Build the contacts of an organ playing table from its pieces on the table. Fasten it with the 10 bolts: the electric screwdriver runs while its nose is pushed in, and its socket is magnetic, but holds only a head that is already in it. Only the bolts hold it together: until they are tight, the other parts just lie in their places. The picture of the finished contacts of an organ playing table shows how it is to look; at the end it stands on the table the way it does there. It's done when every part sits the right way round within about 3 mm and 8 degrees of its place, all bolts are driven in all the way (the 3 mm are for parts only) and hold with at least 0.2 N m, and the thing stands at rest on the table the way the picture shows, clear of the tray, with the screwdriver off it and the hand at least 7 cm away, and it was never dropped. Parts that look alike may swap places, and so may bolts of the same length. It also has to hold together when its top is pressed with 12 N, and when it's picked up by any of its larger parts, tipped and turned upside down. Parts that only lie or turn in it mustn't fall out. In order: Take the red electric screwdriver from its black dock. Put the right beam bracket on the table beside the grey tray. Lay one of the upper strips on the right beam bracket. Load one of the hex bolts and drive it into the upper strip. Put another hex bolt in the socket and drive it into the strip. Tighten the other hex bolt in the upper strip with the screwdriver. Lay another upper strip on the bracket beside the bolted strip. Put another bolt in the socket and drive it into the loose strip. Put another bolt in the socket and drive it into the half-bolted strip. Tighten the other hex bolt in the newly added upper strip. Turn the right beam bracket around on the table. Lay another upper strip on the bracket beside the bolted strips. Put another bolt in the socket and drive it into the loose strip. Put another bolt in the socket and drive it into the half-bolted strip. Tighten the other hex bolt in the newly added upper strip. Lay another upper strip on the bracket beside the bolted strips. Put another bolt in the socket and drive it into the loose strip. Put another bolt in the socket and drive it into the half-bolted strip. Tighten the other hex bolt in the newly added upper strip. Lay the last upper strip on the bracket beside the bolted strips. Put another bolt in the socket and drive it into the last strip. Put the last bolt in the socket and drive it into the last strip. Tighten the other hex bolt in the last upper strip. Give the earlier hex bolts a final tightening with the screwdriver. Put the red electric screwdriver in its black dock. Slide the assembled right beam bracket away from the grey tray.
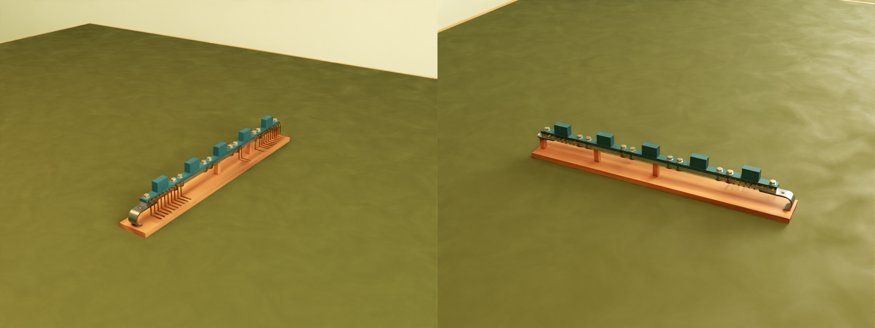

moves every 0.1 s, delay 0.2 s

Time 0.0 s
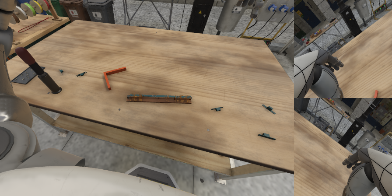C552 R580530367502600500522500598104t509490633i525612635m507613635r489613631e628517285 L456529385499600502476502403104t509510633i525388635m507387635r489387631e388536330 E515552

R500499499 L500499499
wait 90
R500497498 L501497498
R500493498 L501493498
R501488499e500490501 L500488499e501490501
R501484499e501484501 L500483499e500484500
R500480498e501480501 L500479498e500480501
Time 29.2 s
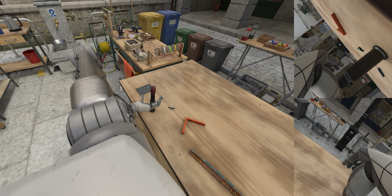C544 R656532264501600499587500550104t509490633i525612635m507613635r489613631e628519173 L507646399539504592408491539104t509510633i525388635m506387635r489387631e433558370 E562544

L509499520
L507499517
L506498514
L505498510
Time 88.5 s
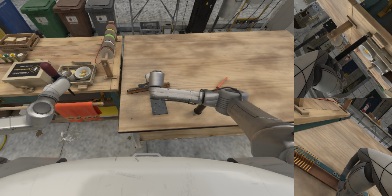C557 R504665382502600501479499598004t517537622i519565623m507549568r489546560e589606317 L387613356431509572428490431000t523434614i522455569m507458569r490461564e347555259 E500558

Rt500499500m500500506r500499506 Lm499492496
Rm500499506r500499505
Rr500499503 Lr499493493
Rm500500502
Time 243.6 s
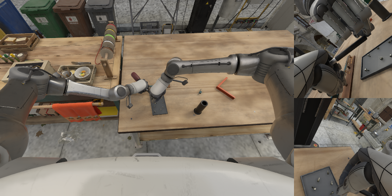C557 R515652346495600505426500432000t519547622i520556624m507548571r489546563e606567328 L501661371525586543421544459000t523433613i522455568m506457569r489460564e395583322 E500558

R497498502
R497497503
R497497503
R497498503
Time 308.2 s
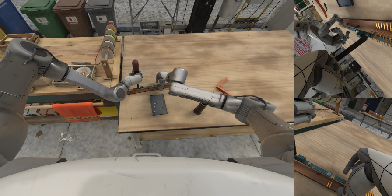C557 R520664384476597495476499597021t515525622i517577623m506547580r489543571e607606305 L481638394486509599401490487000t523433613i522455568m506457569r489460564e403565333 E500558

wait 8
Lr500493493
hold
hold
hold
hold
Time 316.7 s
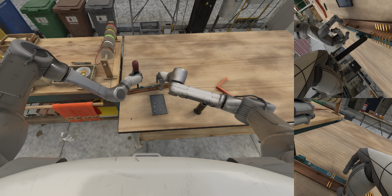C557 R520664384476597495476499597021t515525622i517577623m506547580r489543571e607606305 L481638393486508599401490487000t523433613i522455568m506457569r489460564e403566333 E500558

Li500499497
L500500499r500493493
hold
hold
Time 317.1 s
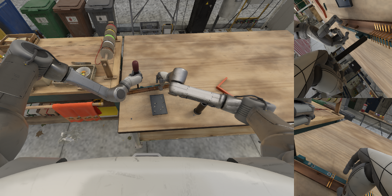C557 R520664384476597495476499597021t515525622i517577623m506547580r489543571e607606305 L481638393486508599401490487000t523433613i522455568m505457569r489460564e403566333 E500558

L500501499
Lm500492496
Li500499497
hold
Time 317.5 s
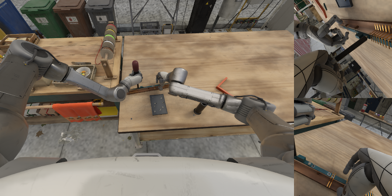C557 R520664385476597495476499597021t515525622i517577623m506547580r489543571e607606306 L481638394486509599401490487000t523433613i522455568m505457569r490460564e403566333 E500558

Lm501492496
L500501498
hold
Lr499493493
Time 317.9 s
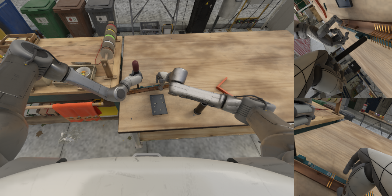C557 R520664385476597495476499597021t515525622i517577623m506547580r489543571e607606306 L481638394486509599401490487000t523433613i522455568m506457569r490460564e403566333 E500558

L500501499
hold
L500501498
hold
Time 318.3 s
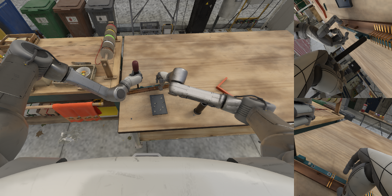C557 R520664385476597495476499597021t515525622i517577623m506547580r489543571e607606306 L481639394486509599401490487000t523433613i522455568m506457569r489460564e403566333 E500558

hold
L500502498m499492496
hold
hold
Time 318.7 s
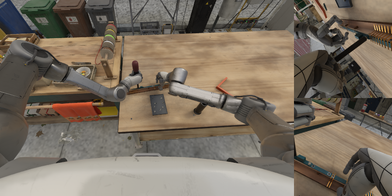C557 R520664385476597495476499597021t515525622i517577623m506547580r489543571e607606306 L481639394486509599401490487000t523433613i522455568m506457569r489460564e403566333 E500558

hold
hold
hold
hold
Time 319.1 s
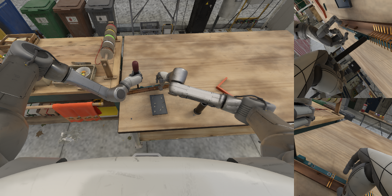C557 R520664385476597495476499597021t515525622i517577623m506547580r489543571e607606306 L481639394486509599401490487000t523433613i522455568m505457569r489460564e403567333 E500558

hold
hold
hold
Lm501492496
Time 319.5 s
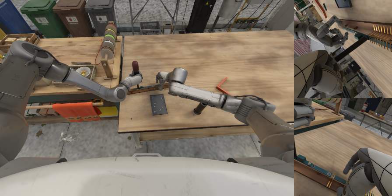C557 R520664385476597495476499597021t515525622i517577623m506547580r489543571e607606306 L481639394486509599401491487000t523433613i522455568m505457569r489460564e403567333 E500558

Li501499497
hold
hold
Li500499497
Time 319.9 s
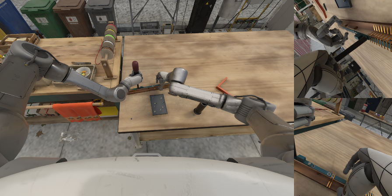C557 R520664385476597495476499597021t515525622i517577623m506547580r489543571e607606306 L481639394486509599401490487000t523433613i522455568m506457569r489460564e403567333 E500558

hold
hold
Li499499497m499492496
hold
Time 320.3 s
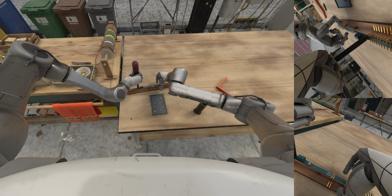C557 R520664385476597495476499597021t515525622i517577623m506547580r489543571e607606306 L481639394486509599401490487000t523433613i523455568m506457569r489460564e403567333 E500558

hold
hold
hold
hold
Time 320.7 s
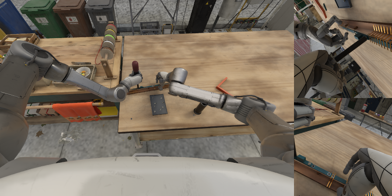C557 R520664385476597495476499597021t515525622i517577623m506547580r489543571e607606306 L481639394486509599401490487000t523433613i522455568m506457569r489460564e403567333 E500558

hold
hold
hold
hold
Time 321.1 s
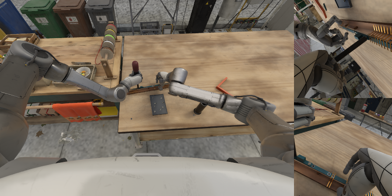C557 R520664385476597495476499597021t515525622i517577623m506547580r489543571e607606306 L481639394486509599401491487000t523433613i522455568m506457569r489460564e403567333 E500558

Lm501492496
hold
hold
Lm500492496
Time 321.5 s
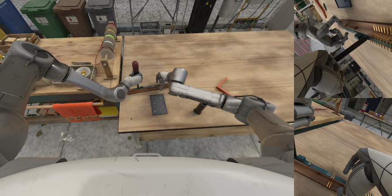C557 R520664385476597495476499597021t515525622i517577623m506547580r489543571e607606306 L481639394486509599401490487000t523433613i522455568m506457569r489460564e403567333 E500558

hold
Li500499497
hold
hold
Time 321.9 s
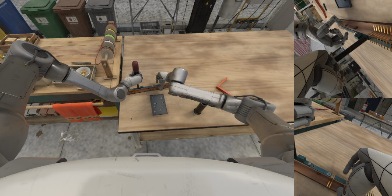C557 R520664385476597495476499597021t515525622i517577623m506547580r489543571e607606306 L481639394486509599401490487000t523433613i522455568m506457569r489460564e403567333 E500558

hold
hold
hold
hold
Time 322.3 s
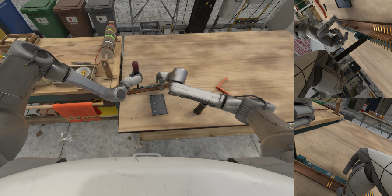C557 R520664385476597495476499597021t515525622i517577623m506547580r489543571e607606306 L481639394486509599401490487000t523433613i522455568m506457569r489460564e403567333 E500558

Lm499492496
hold
hold
Lr500493494
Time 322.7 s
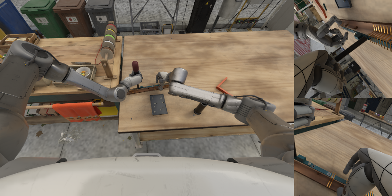C557 R520664385476597495476499597021t515525622i517577623m506547580r489543571e607606306 L481639394486509599401490487000t523433613i522455568m506457569r489460564e403567333 E500558

hold
Lm500492496
hold
hold
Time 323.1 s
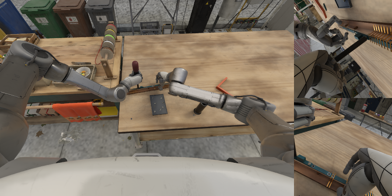C557 R520664385476597495476499597021t515525622i517577623m506547580r489543571e607606306 L481639394486509599401491487000t523433613i522455568m505457569r490460564e403567333 E500558

L500501499
L500502499
L500502498
L500502498
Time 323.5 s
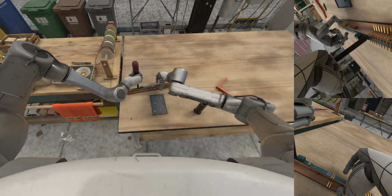C557 R520664385476597495476499597021t515525622i517577623m506547580r489543571e607606306 L481639394486509599401490487000t523433613i522455568m506457569r490460564e403567333 E500558

L500503498r499493493
L500503498m501492496
L500503498
hold
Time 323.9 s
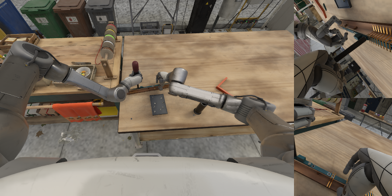C557 R520664385476597495476499597021t515525622i517577623m506547580r489543571e607606306 L481640394486509599401491487000t523433613i522455568m506457569r490460564e403567333 E500558

hold
Lm500492496
hold
L500502498
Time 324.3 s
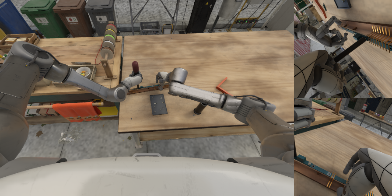C557 R520664385476597495476499597021t515525622i517577623m506547580r489543571e607606306 L481640394486509599401491487000t523433613i522455568m506457569r489460564e403567333 E500558

hold
hold
hold
hold
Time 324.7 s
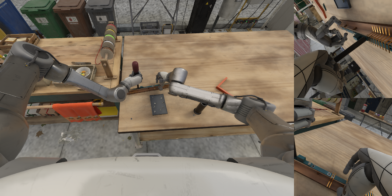C557 R520664385476597495476499597021t515525622i517577623m506547580r489543571e607606306 L481640394486509599401491487000t523433613i522455568m506457569r489460564e403567333 E500558

Lm499492496
hold
hold
hold
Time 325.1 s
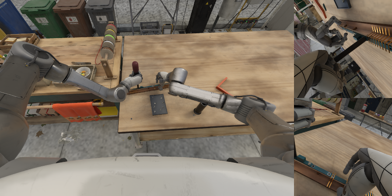C557 R520664385476597495476499597021t515525622i517577623m506547580r489543571e607606306 L481640394486509599401491487000t523433613i522455568m506457569r489461563e403567333 E500558

hold
hold
hold
hold
